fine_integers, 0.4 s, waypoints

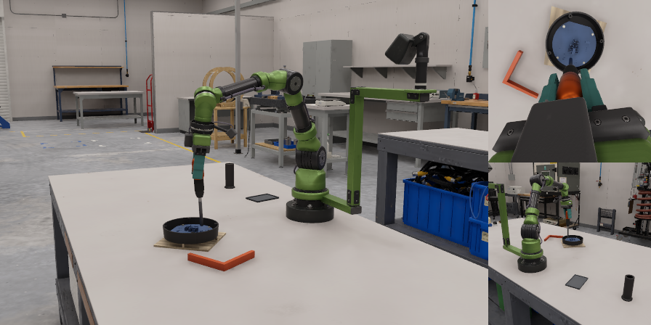R 459 122 219, 8 -13 -99, -26 -96 11, 35. Camera 932 1552 513, -39 -90 -17, -92 40 0
45863,12192,21898,29903,-3808,1508,3479

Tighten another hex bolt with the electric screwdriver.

46466,12820,21828,30808,-4065,2715,0
